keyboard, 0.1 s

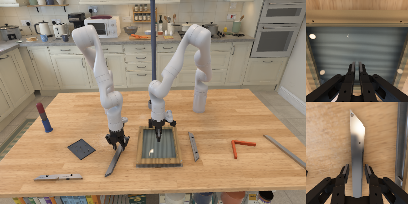R -205 764 779, 0 100 0, 98 0 -19, 39. L 19 730 815, 0 100 0, 1 0 -100, 7. Camera 798, -1 52 86, 100 2 0

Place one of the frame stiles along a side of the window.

R> x39 L> x7
